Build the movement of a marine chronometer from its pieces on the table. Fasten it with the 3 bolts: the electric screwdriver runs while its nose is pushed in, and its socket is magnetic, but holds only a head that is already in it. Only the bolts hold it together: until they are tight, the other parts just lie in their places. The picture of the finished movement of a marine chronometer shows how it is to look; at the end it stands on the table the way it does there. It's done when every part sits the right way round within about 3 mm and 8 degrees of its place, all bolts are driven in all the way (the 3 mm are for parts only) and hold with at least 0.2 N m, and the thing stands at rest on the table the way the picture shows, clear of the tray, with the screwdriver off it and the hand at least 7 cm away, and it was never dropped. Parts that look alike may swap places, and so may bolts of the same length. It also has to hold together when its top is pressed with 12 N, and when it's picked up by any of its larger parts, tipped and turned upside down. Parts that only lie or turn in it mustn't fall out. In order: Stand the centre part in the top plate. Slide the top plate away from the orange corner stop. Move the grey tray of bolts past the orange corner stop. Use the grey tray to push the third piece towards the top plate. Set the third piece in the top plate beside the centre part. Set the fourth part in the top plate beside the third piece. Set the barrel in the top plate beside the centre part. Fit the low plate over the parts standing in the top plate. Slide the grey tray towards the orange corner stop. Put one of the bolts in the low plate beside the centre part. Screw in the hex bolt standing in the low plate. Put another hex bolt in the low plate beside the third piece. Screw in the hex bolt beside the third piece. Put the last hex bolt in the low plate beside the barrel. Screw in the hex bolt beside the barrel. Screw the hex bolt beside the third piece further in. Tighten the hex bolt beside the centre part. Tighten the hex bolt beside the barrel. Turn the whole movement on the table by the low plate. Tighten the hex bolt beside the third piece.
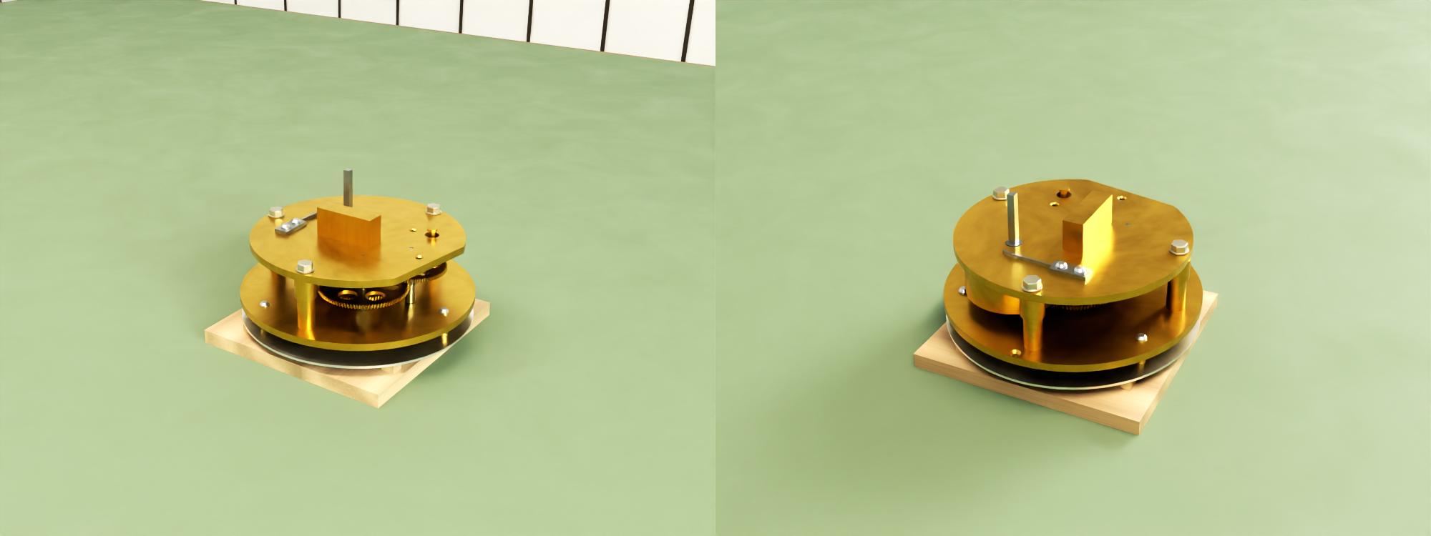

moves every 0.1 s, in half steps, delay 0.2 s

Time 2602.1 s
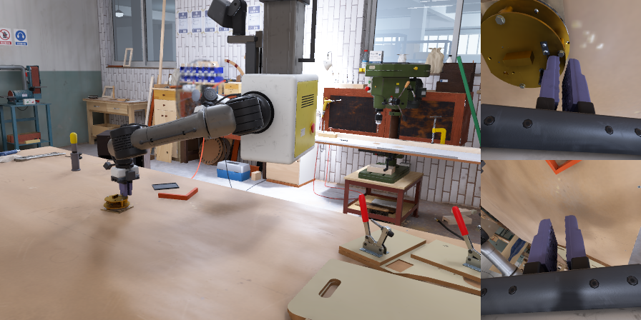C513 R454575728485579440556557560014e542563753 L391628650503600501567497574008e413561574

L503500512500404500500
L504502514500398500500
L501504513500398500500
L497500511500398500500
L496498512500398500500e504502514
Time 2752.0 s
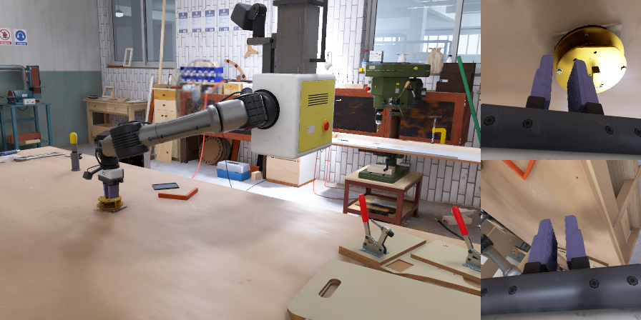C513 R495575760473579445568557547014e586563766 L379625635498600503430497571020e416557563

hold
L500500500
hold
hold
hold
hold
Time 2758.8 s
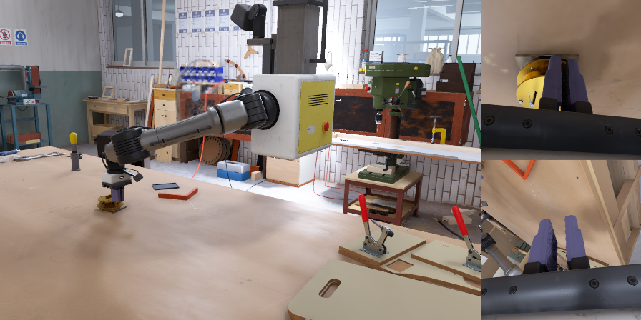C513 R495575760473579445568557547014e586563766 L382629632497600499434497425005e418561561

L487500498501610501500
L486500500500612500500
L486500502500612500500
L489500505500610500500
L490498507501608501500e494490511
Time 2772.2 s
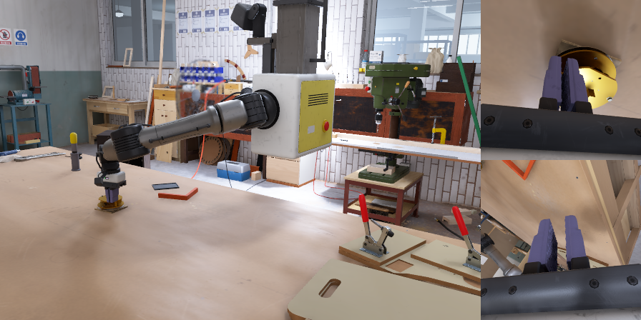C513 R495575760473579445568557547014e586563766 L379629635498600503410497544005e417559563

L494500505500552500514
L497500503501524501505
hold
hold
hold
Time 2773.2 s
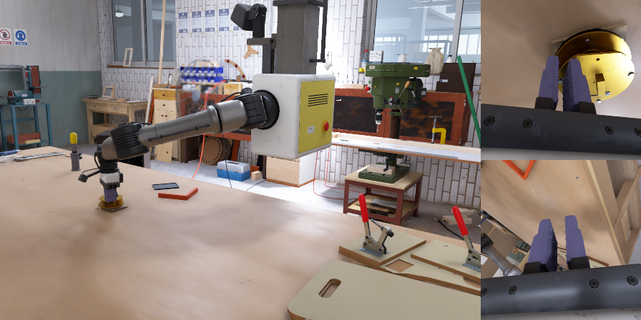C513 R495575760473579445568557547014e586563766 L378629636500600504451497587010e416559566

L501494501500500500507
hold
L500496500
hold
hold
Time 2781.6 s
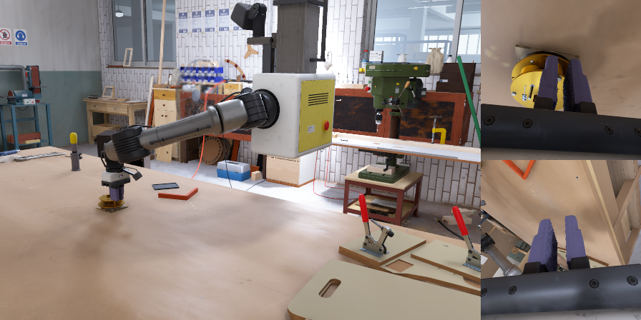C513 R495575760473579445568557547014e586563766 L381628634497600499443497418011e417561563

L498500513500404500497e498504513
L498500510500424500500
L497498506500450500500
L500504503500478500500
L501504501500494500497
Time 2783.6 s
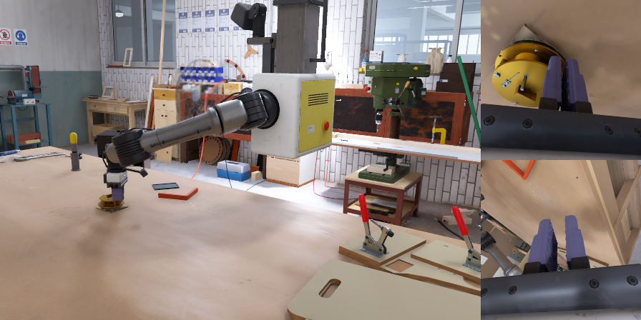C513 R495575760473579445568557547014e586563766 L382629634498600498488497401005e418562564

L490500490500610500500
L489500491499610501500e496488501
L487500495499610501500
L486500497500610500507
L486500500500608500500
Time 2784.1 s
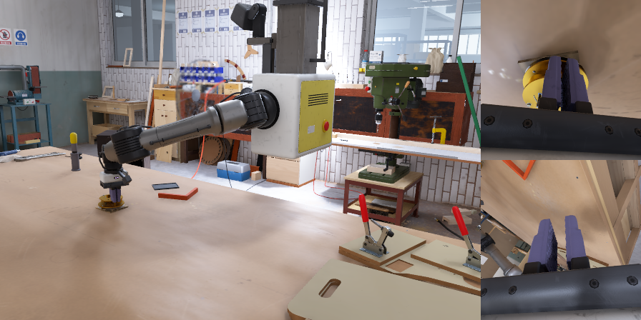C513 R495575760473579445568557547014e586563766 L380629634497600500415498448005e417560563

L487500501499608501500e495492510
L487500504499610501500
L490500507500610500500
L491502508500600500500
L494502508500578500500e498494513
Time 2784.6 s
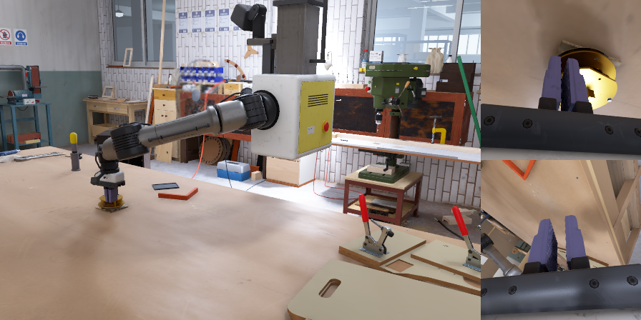C513 R495575760473579445568557547014e586564766 L378629636498600502410497544006e416559565

L497500506501552501515
L499500501501524501504
hold
L500496500
L500494503500500500508
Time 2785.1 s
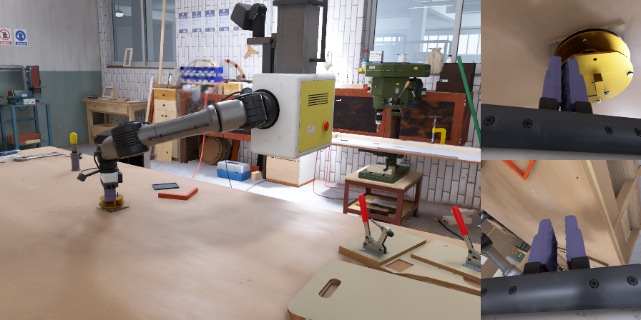C513 R495575760473579445568557547014e586563766 L378629638500600503460497592005e416558567

hold
hold
hold
hold
hold
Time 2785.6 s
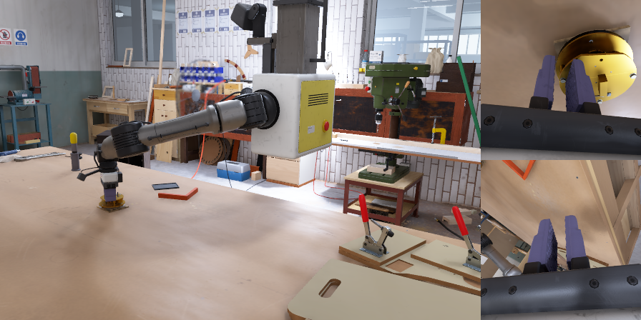C513 R495575760473579445568557547014e586563766 L378629637500600503460498592017e416558567

hold
hold
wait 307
R497504500503498500532 L500492500
R490512501508496503500 L499478499
R481524504517492506500 L503466503500500500503
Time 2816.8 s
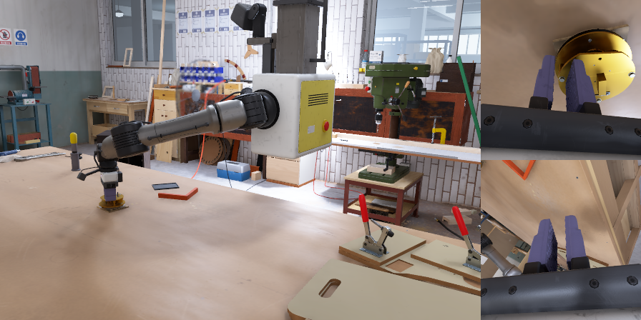C513 R495575760473579445568557547014e586563766 L378628638500600503460497592017e416558567

R474536505524486508500 L511464512500502500500
R472542505528484509500 L527470529500504500500
R469544507531482510500 L546480555500506500500
R467544509532482508500 L561488574500506500503
R467540509532482508500 L569492583500506500496e494500552
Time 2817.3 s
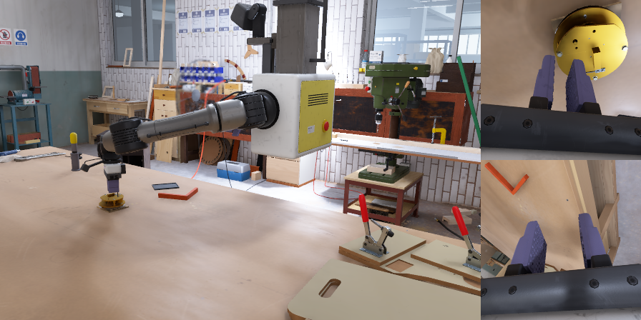C513 R489583760473586458558550564044e583566766 L382620642500600503462497592020e415555567

R469536507531482507500 L569490583500508500500
R469534505531480507500 L568490582500508500500
R472530505529478508500 L567492580501508499506
R473528503529478508500 L568494579501508499500
R474528502530478505500 L570494577500508500500e503500568
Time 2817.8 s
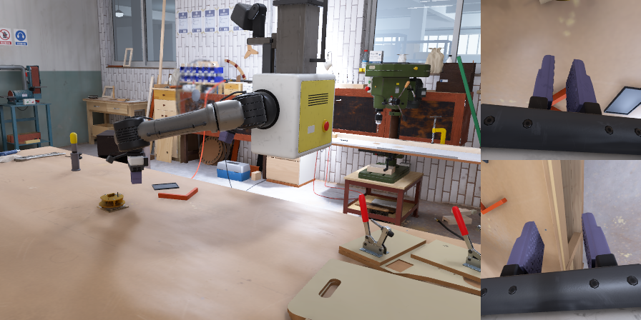C513 R481593761472594479542532585046e576569765 L400618663500600503468497595016e414556580

R472524502530478505500 L567490577500508500500
R469522502528478507500 L557488570500506500500
R472520502527478505500 L543490555500504500500
R473518501528478504500 L527496535
R475516499528476504500 L511498515500502500500
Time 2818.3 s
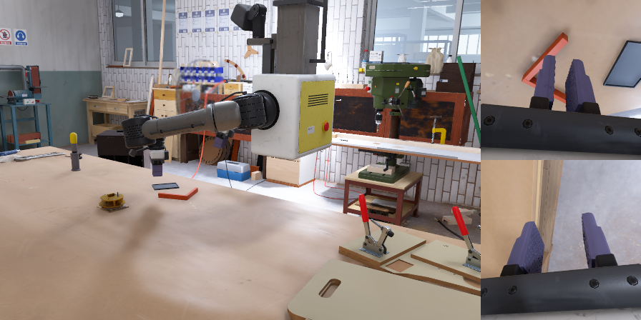C513 R473600762469595498521509597046e571572764 L417615683500600503474497597016e415557598

R473516498527476505500
R472516496527476505500
R472512496528476504500
R475510496528476504500
R473508495528476504500 L501500501
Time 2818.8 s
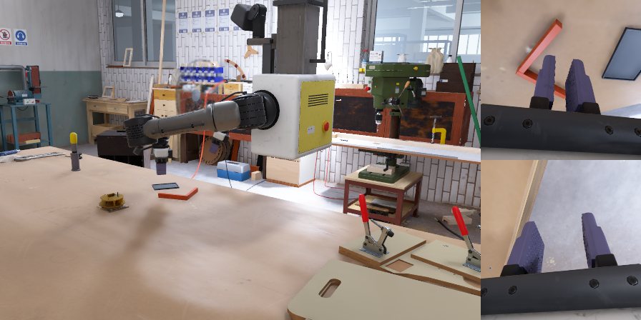C513 R467605761465593513502487599046e567573763 L419615686500600503476497597016e416557603

R475508493527474502500
R475508491527474502500
R476506489527476502500
R475504488527476502500
R475502488527474502500
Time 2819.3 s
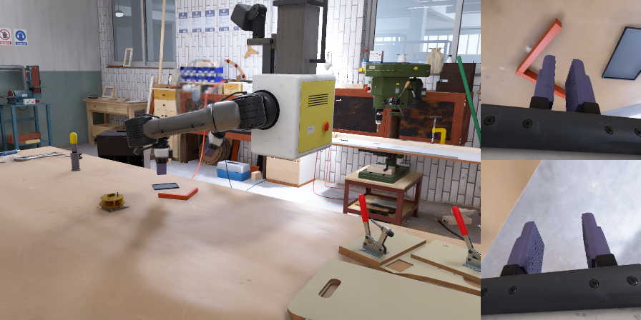C513 R461608759458587527480462590046e563575762 L419615686500600503476497597016e416557603

R476502486527474502500
R478502485527476502500
R476500484527476502500
R475500482527474502500e485494498
R475500482527474502500
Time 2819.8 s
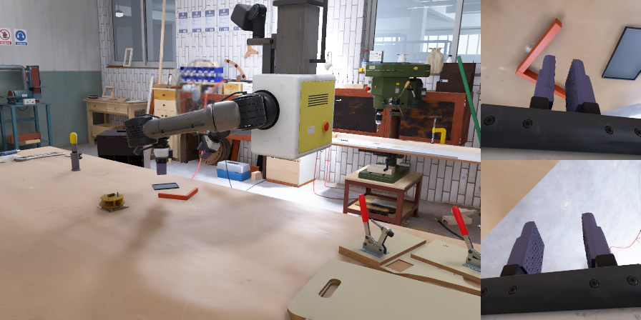C513 R454609755448577538461439569046e559575761 L419615686500600503476497597016e416557603

R477500481525476501500 L500500500
R478500479527476499500
R478498477528476501500
R478498477527474502500
R480498475525474501500
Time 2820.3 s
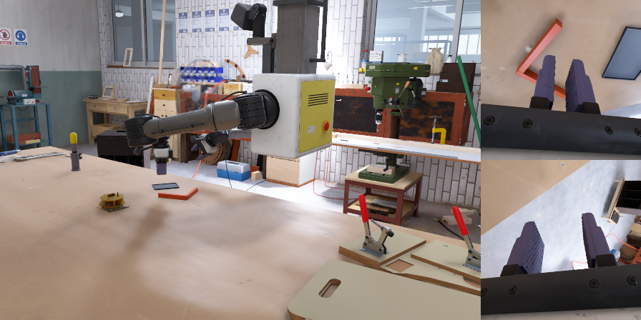C513 R449610751438566543448425541046e555575760 L419615686500600503476497597016e416557603

R478496474527474502500
R480498472528474501500
R481498471528476501500
R481498471527476502500
R481498468527476502500
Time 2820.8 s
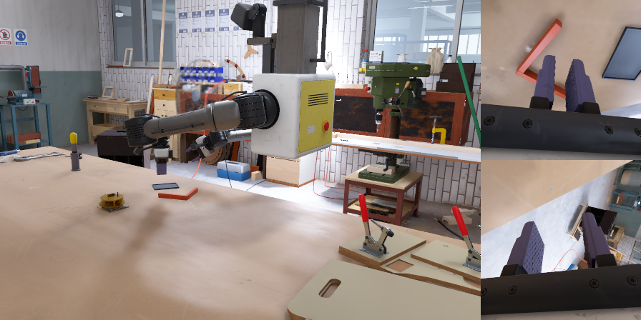C513 R443610744428555542443418508046e552575759 L419615686500600503476497597016e416557603

R484498468527476502500
R486496467528476501500
R486496467528476501500
R486496464527476502500
R487498466527476502500
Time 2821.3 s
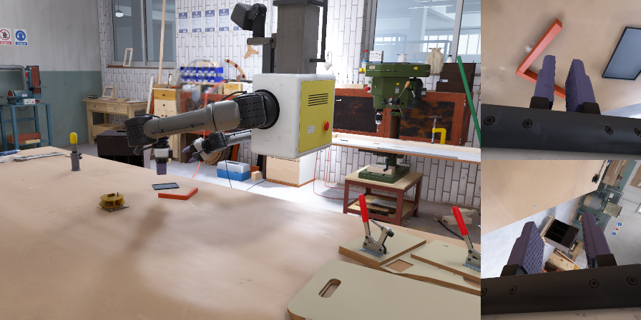C513 R439609736418543537446420475046e549575758 L419615686500600503476497597016e416557603

R487498463528476501500
R489500461528476501500e485490498
R490500460527476502500
R493500463527476505500
R494500462528476504500
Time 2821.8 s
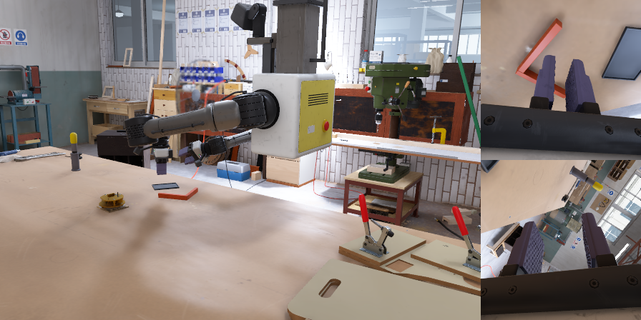C513 R436609727410534528456430444046e545574758 L419615686500600503476497597016e416556603

R496500460528476504500
R494500459528476504500
R497504459528476504500
R499502460528478504500
R500504459528478504500
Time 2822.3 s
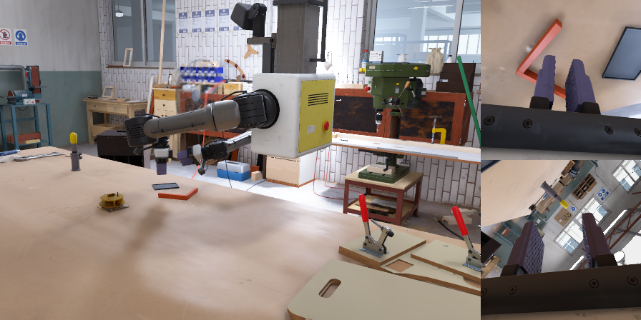C513 R434609717404525515474446420046e542573757 L419615686500600503476497597016e416556603

R501502458528478504500
R504504458528476504500
R506504456527476505500
R506508456528476507500
R507508455528476507500e486494497
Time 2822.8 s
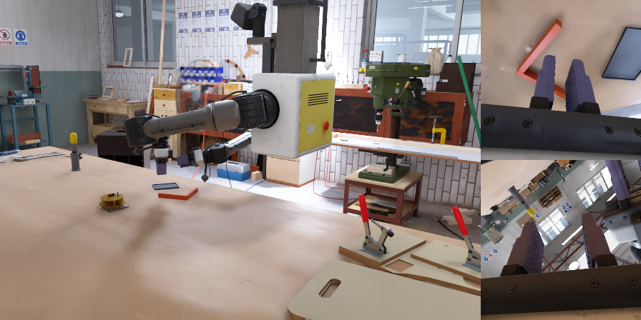C513 R434609708402519502492467406046e539572756 L419615686500600503476497597016e416556603

R509508456527476508500
R510506458525478509500
R508506459527478511500
R508506462524480511500
R504504469520484509500
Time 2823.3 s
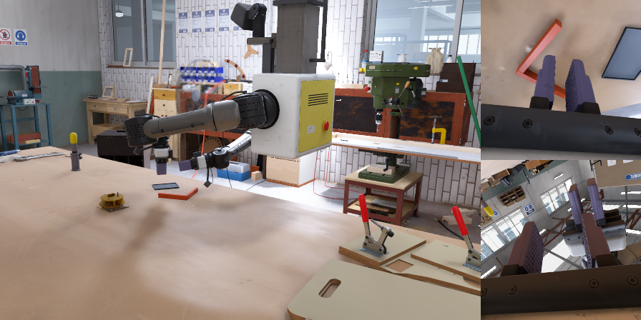C513 R436611697402514485514492401046e536572755 L419615686500600503476497597016e416557603

R502504479512490507500
R502500490
R501500499
R500500503500500500500
R499500501
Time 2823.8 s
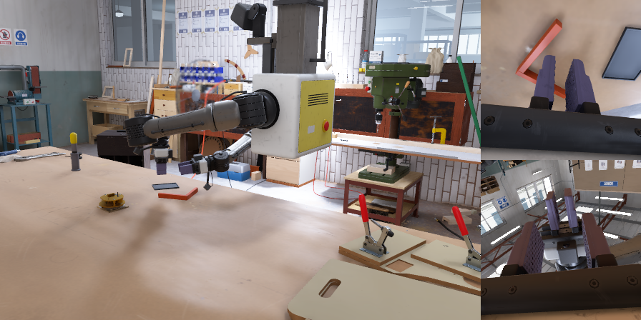C513 R437611690404510475526508404046e534573753 L419615686500600503476497597016e416556603

hold
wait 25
B500501500
B501507500
B501519500
B500533500
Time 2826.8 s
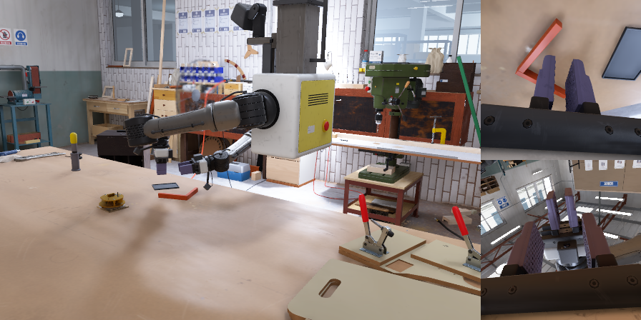C513 R436611690404510475526508404046e534573753 L419615686500600503476497597016e416556603

R495500491500500500500 B501546500
R496500490 B502555501
B501561500
B501563500
B502562500
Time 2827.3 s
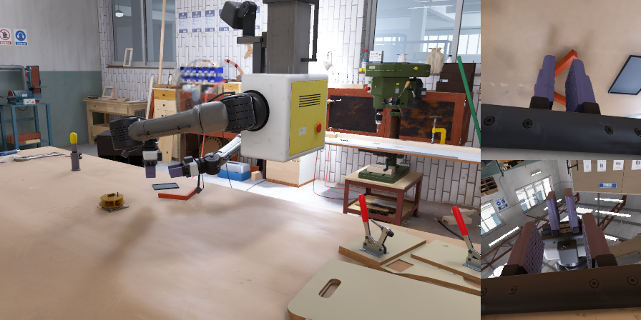C513 R427612678404510475526508404046e523573739 L410615674500600503476497597016e405557588

B501557500
B501549500
B501538500
B500526500
B500512500
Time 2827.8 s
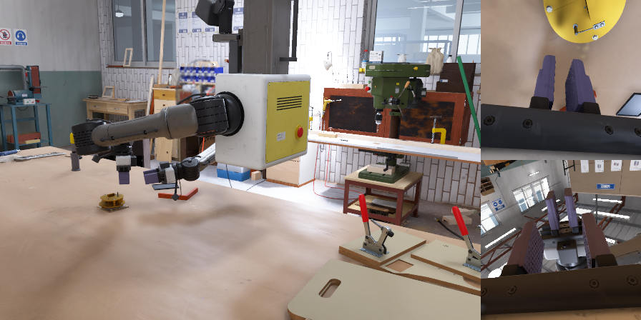C513 R405611650404510475526508404046e504573714 L388615646500600503476497597016e386556563

hold
hold
hold
hold
hold
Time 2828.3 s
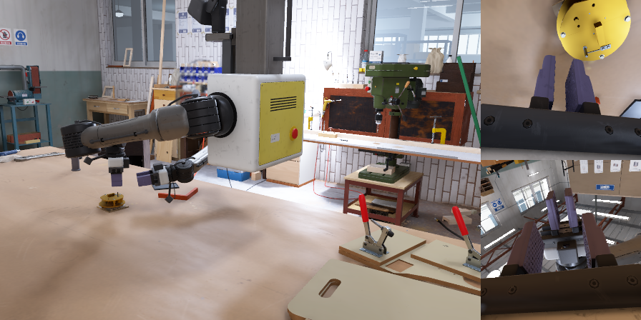C513 R402611646404510475526508404046e500573708 L385615641500600503476497597016e382557558

hold
hold
hold
hold
hold
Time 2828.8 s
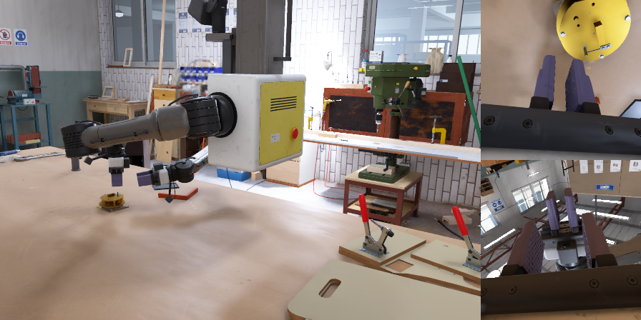C513 R402611645404510475526508404046e500573708 L385615641500600503476497597016e382556558

hold
hold
hold
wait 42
R500506500 L500506500
R503516500 L501518499
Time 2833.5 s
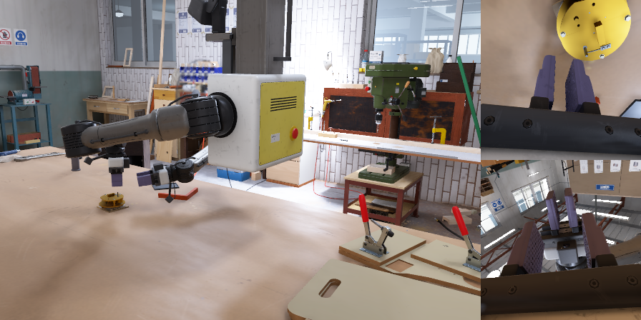C513 R402611645404510475526508404046e500573708 L385615641500600503476497597016e382556558

R504526502 L503528497
R503530503 L503532497
R501524501 L500524500
R500512500 L499512501
hold
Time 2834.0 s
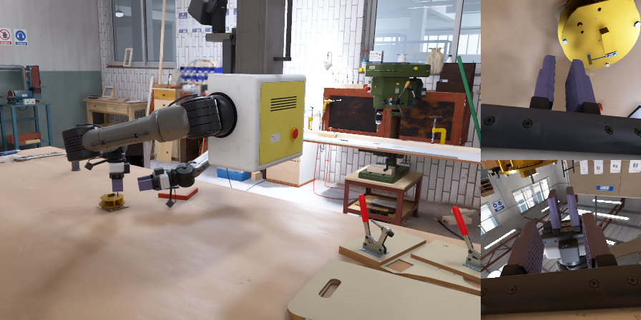C513 R402617646404510475526508404046e501577707 L385621640500600503476497597016e383559558

hold
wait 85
L500500500500500500497
L500506500500498500500
L500514500
L501518501500498500500
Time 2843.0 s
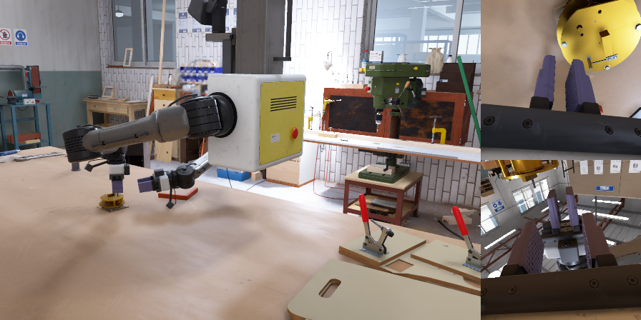C513 R402617645404510475526508404046e501578707 L385622641500600503475497597016e383560558

L501518501501496499500
L499518501501496499497
L496516501500496500500
L499514501
L500512500
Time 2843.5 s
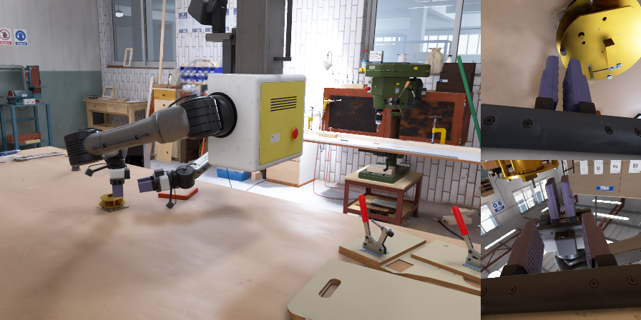C513 R402617645404510475526508404046e501578707 L385626641501600504473497596010e384562558

L500508500
L500504500
L500504500
L500504500500498500497
hold
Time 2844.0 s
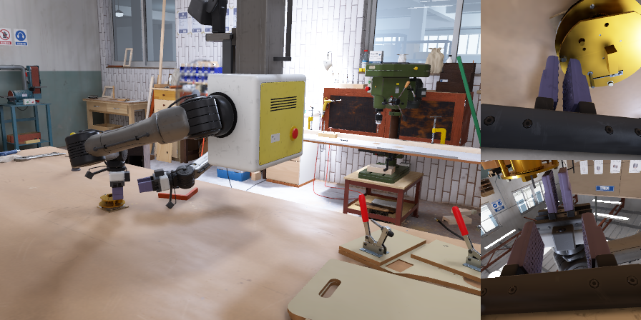C513 R402617645404510475526508404046e501578707 L385629641500600503472497596010e384564559

hold
L500500500500502500507
L500500500500502500497
hold
hold
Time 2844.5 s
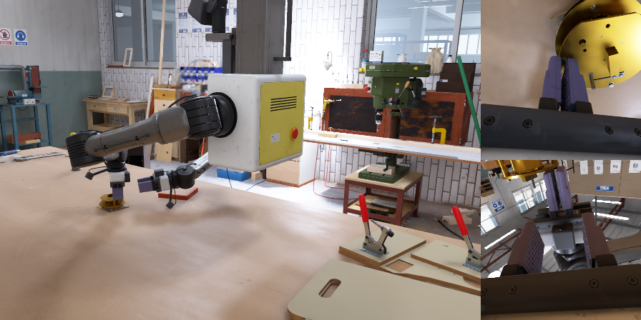C513 R402617645404510475526508404046e501578707 L385629641501600503472497596005e384564559

L500500500500498500497
hold
L500500500500502500500
L500500500500502500500
hold
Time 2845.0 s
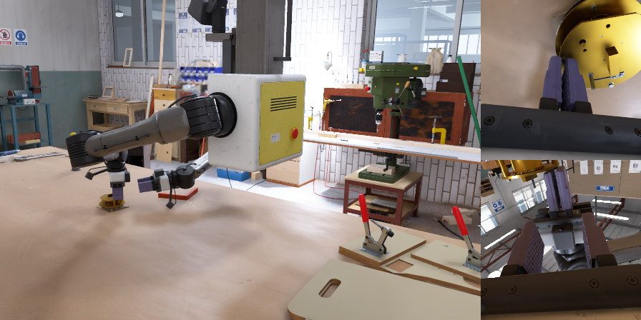C513 R402617645404510475526508404046e501578707 L385629641501600503471497596005e384564559

L500500500500500500507
hold
hold
hold
hold
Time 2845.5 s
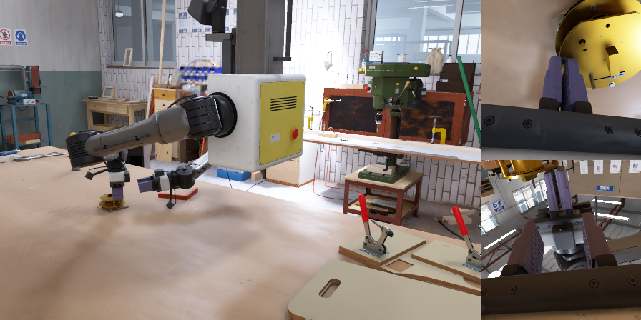C513 R402617645404510475526508404046e501578707 L385629641501600503472497596005e384564559

hold
hold
hold
hold
hold
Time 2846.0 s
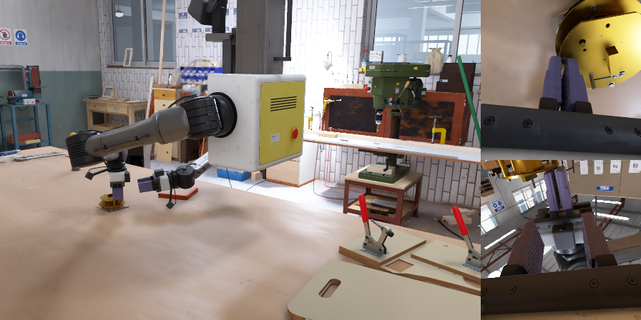C513 R402617645404510475526508404046e501578707 L385629641501600503472497596005e384564559

hold
hold
hold
hold
hold
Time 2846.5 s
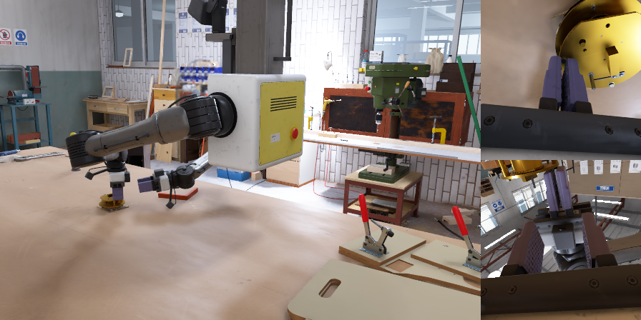C513 R402617645404510475526508404046e501578707 L385629641501600503472497596005e384564559

hold
hold
hold
hold
hold
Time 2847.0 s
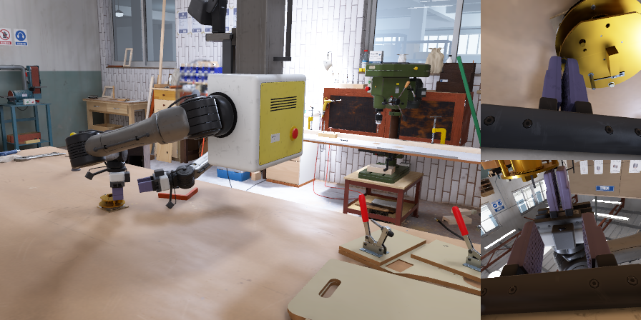C513 R402617645404510475526508404046e501578707 L385629641501600503472497596005e384564559

hold
hold
hold
hold
hold
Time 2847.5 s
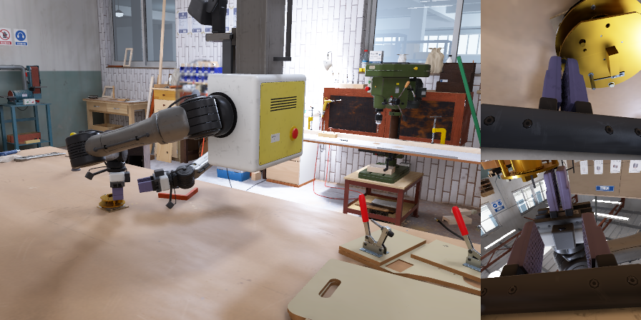C513 R402617645404510475526508404046e501578707 L385629641501600503472497596005e384564559

hold
hold
hold
hold
hold
